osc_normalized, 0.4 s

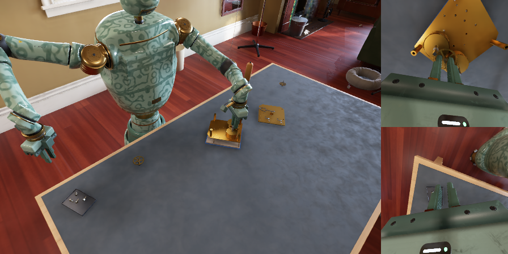R 228 -556 155, 0 0 -100, -57 82 0, 14. L 538 189 90, -1 0 -100, -91 41 1, 14. Base. Camera 1038 -549 866, -55 49 -68, 67 75 0

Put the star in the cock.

[0.000, 0.000, 0.000, 0.000, 0.000, 0.000, 0.74, 0.026, 0.064, 0.308, 0.006, 0.002, 0.028, 0.75, 0.000, 0.000, 0.000]
